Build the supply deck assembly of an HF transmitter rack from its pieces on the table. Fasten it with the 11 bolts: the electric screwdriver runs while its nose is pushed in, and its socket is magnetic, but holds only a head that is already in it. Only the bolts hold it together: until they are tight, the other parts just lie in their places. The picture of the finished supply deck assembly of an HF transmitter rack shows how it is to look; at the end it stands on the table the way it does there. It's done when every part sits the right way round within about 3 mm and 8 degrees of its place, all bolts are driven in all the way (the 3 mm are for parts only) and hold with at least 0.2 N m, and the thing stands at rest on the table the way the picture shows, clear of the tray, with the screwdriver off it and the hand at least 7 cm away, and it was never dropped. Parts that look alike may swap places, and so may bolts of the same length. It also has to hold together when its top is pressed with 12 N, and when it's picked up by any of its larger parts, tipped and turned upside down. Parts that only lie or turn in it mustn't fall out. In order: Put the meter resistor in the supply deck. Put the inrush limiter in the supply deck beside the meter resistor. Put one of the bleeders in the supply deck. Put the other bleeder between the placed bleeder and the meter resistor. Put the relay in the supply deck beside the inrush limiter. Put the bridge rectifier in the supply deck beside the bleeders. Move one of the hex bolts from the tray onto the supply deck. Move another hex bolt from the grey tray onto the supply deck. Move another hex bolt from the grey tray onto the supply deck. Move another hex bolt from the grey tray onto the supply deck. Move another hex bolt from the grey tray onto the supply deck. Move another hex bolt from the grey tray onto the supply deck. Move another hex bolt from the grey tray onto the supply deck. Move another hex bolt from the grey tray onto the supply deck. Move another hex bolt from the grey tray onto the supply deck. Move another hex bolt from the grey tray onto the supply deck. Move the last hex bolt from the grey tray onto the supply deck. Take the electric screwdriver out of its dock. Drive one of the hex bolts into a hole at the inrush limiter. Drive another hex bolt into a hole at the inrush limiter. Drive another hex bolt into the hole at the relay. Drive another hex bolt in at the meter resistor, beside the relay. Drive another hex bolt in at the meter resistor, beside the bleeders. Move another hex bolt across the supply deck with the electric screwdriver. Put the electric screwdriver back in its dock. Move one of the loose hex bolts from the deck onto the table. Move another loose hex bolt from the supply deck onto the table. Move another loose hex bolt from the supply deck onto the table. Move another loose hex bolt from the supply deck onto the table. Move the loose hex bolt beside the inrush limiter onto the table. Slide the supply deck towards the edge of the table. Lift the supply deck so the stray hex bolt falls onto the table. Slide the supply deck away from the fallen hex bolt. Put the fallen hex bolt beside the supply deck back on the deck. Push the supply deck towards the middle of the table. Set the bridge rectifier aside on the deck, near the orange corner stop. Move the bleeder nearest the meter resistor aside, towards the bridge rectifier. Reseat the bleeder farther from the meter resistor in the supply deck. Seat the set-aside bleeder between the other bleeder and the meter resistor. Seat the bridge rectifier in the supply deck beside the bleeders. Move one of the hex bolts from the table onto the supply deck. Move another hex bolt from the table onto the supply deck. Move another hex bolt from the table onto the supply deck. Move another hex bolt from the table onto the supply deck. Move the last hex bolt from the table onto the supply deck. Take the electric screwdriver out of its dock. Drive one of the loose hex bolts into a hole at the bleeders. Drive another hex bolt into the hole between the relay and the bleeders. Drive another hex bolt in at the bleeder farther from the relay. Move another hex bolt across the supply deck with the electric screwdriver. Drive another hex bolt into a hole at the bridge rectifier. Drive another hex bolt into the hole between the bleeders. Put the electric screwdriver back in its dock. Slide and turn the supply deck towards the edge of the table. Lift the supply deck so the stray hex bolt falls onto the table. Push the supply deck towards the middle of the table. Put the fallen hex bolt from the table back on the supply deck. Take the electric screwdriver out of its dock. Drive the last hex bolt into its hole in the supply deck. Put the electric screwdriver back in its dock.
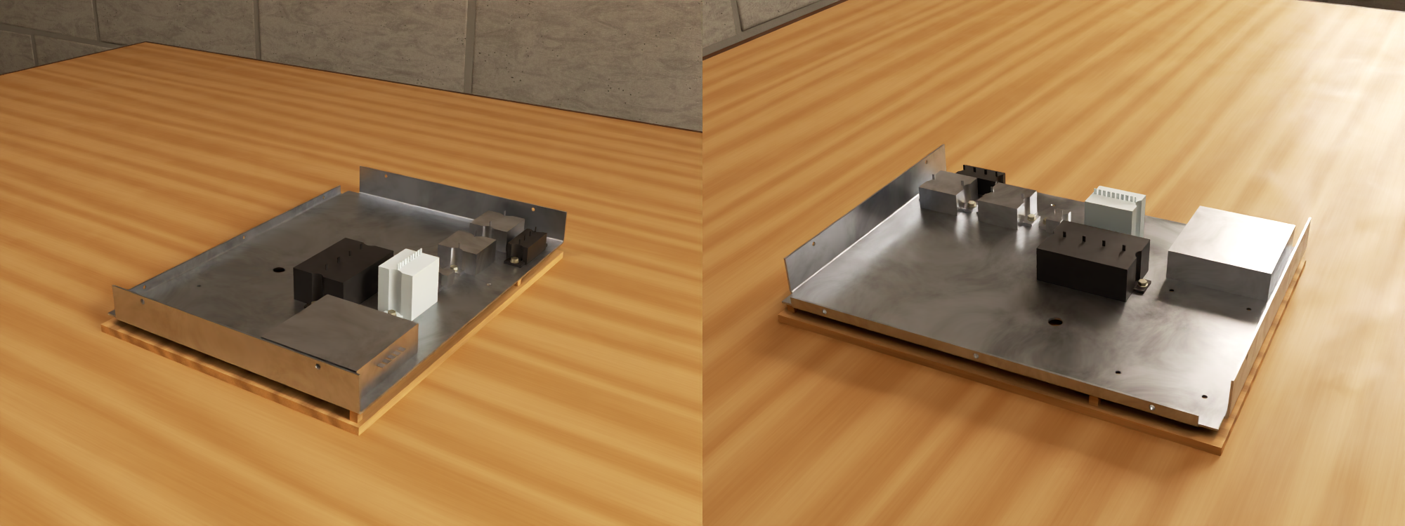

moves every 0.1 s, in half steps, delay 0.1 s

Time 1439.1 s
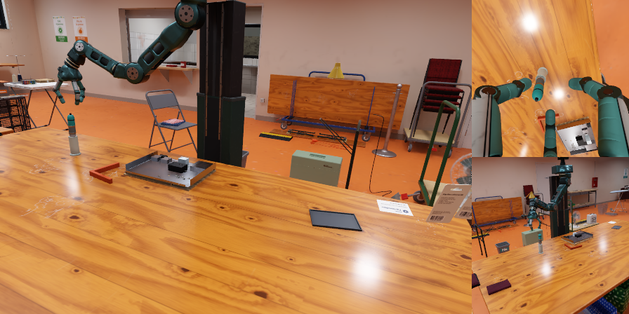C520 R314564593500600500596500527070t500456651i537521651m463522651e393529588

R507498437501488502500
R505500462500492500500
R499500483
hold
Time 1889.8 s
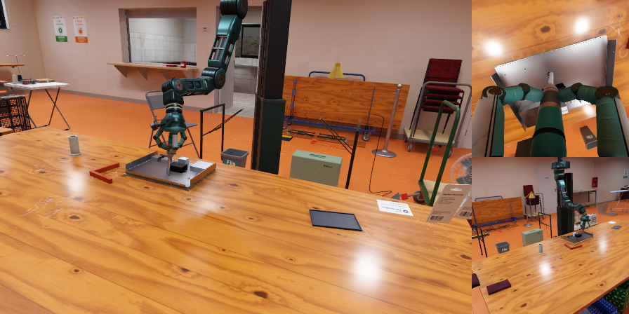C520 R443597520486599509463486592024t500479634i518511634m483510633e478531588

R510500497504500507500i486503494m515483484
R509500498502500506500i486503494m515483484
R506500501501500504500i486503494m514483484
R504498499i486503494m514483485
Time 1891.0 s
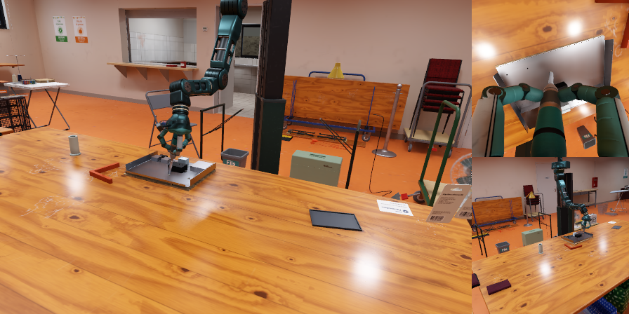C520 R446596519479597511464482592024t500479634i518511634m483510633e481531588

R509500495i485503494m514483485
R506502495i485503494m514483485
R503504497i485503494m514483484
R503502500i485503494m515483484
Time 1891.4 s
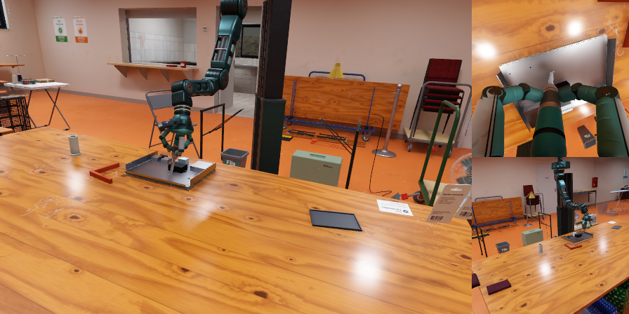C520 R448597519479597511464482592024t500479634i518511634m483510633e481531588

Ri485503494m515483484
Ri485503493m514483484
Ri485503494m514483485
Ri485503493m514483484
Ri485503493m515483484
Ri485503493m515483484
Ri485503494m514483485
R502502499i485503494m514483485
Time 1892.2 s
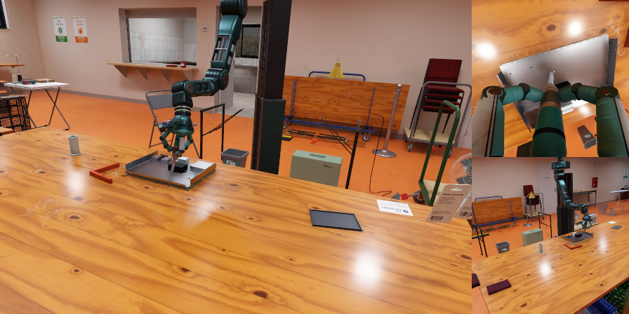C520 R448597518480597511464482592024t500479634i518511634m483510633e482532588

R502504499i485503493m514483484
R502504499i485503493m515483484
R500502500i485503493m515483484
Ri485503494m514483485
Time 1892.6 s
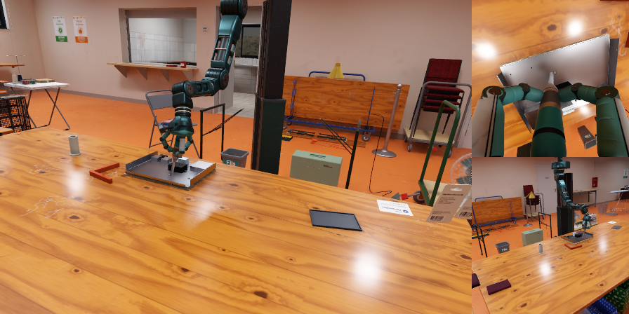C520 R448598518479597511464482592024t500479634i518511634m483510633e482531587

Ri485503494m514483485
Ri485503494m514483485
Ri485503494m514483485
Ri485503494m514483485
Ri485503493m514483484
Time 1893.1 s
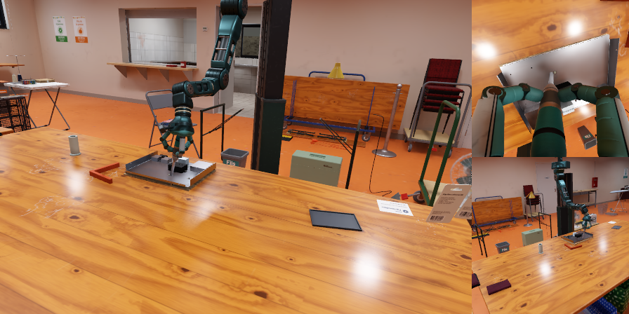C520 R448598518479597511464482592024t500479634i518511634m483510633e482531587

Ri485503493m514483484
R500502500i485503494m514483485
Ri485503494m514483485
Ri485503494m514483485
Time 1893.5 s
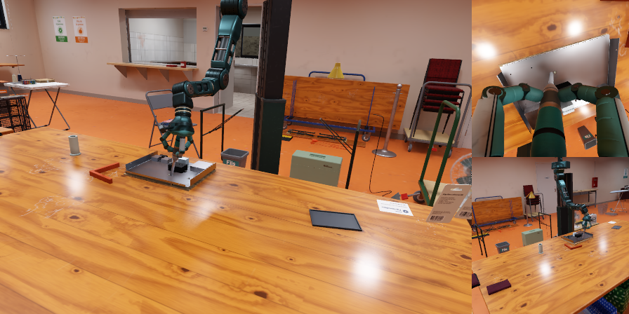C520 R449598518479597511464482592024t500479634i518511634m483510633e482531587

Ri485503494m514483485
Ri485503494m514483485
Ri485503494m514483485
Ri485503494m514483485
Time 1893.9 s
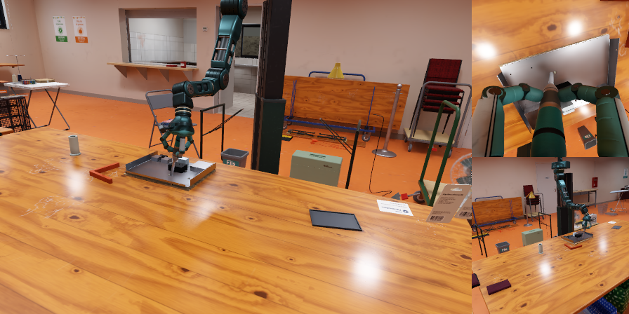C520 R449598518479597511464482592024t500479634i518511634m483510633e482531587

R498500501i485503494m514483485
R497498503i485503494m514483485
R494496502i485503493m515483484
Ri485503493m515483484
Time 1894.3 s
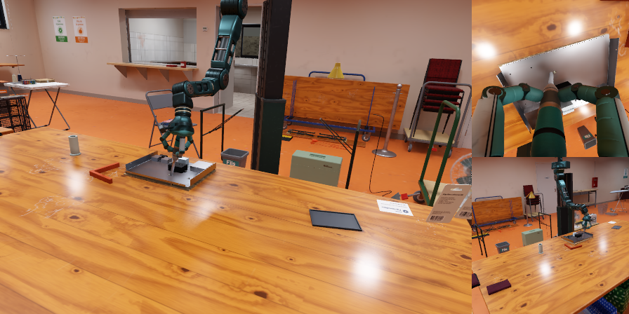C520 R448598519479597511464482592024t500479634i518511634m483510633e482531587

R497496500i485503493m514483484
Ri485503493m514483485
Ri485503493m514483485
Ri485503493m515483484
Ri485503493m515483484
Ri485503493m514483485
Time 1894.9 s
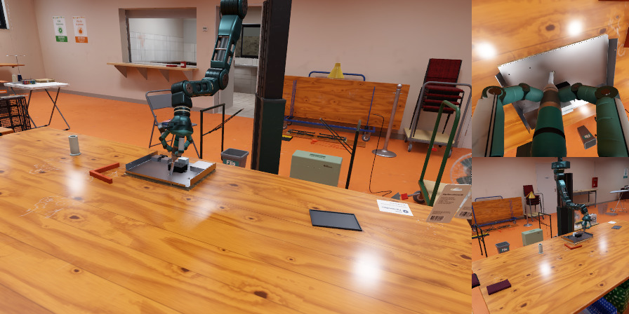C520 R448598519480597511464482592024t500479634i518511634m483510633e481531588

Ri485503493m514483485
Ri485503493m514483484
Ri485503493m515483484
Ri485503493m515483484
Ri485502493m514483485
R498498501i485502493m514483485
R497498503i485502493m514483484
R495498504i485502493m515483484
R495500504i485502493m515483484
Ri485502493m514483485
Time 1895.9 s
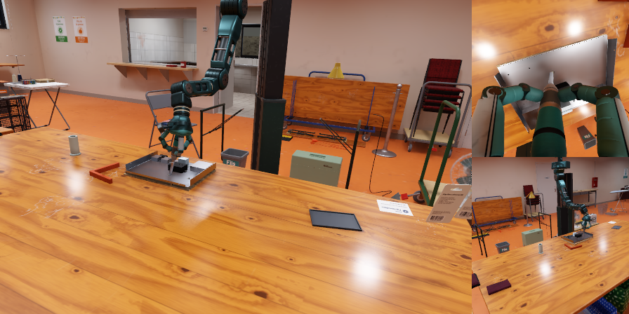C520 R447598519479597511464482592024t500479634i518511634m483510633e481532588

Ri485502493m514483485
R499498498i485502493m514483485
Ri485502493m515483484
R500498500i485502493m515483484
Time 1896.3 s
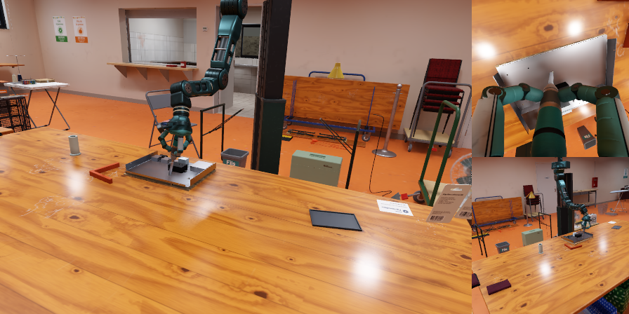C520 R447598519480597511464482592024t500479634i518511634m483510633e481531588

Ri485502493m514483485
Ri485502493m514483485
Ri485502493m514483485
Ri485502493m515483484
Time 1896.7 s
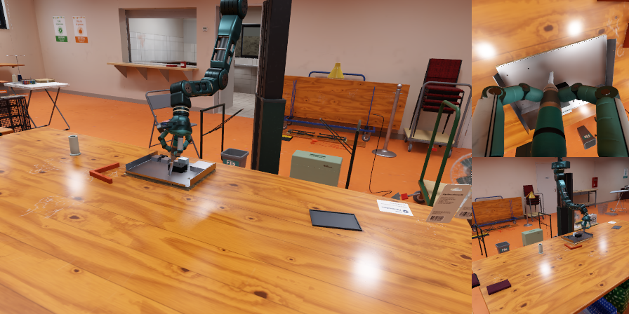C520 R447598519480597511464482592024t500479634i518511634m483510633e481531588

Ri485502493m515483484
Ri485502493m514483485
Ri485502493m514483485
R498498501i485502493m514483485
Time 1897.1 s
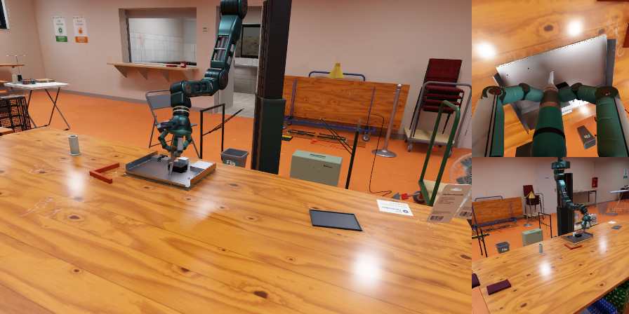C520 R447598519479597511464482592024t500479634i518511634m483510633e481531588

R497498503i485502493m515483484
R497498503i485502493m515483484
R497498503i485502493m514483485
R495500504i485502493m514483485
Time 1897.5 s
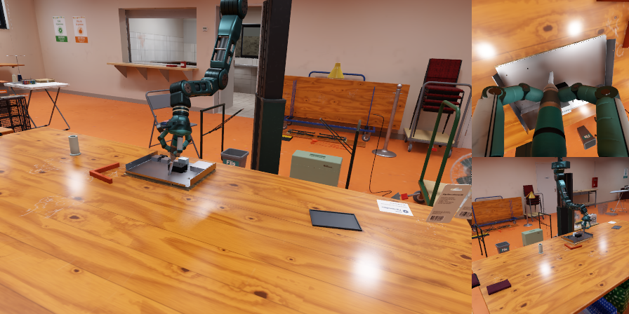C520 R446598519480597511464482592024t500479634i518511634m483510633e481531588

R494500502i485502493m514483485
Ri485502493m515483485
R496500501502496499500i485502493m515483485
R496498501506478498500i485502493m514483485
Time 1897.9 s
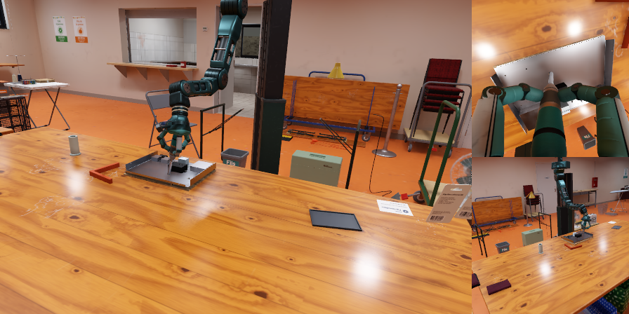C520 R445598520480597511464482592024t500479634i518511634m483510633e480531588

R498496501512456495500i485502493m514483485
R500496500515442496500i485502492m515483484
R500498500513446494500i485502493m515483484
R500498500503484497500i485502492m515483484
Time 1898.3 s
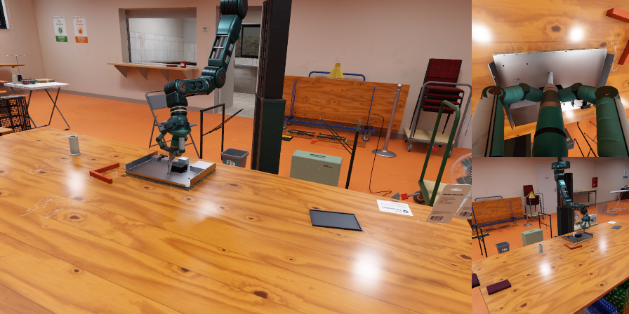C520 R445598520479597512440477577024t500479634i518511634m483510634e478529584

R500498500494530502500i485502493m514483485
R500498500487556506500i485502493m514483485
R501498502485558507500i485502493m514483485
R494496505487538497500t500511492i485502492m515483484
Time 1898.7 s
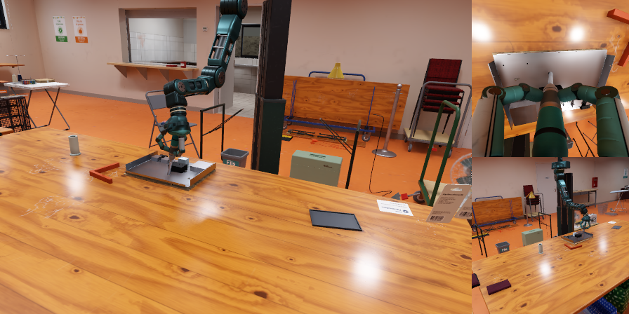C520 R445598520480597512449479583024t500479634i518511634m483510634e478530585

R487494506488516486500i485502492m515483484
R480496507491504479500i485502492m515483484
R478498508492500478500i485502493m514483485
R478498508491498479500i485502493m514483485
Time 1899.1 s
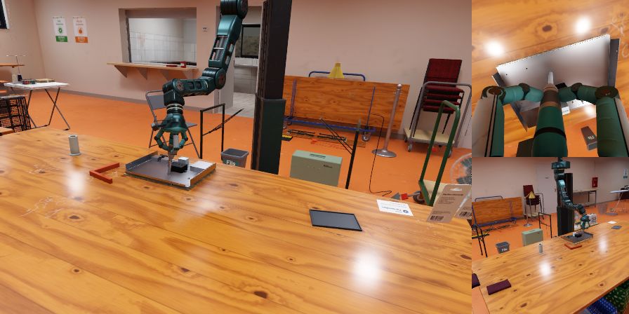C520 R443597521489599507463489592024t500479634i518511634m483510633e477531589

R479498509491498479500i485502493m514483485
R488500507494500487500i485502493m515483485
Ri485502492m515483484
Ri484502493m514483485
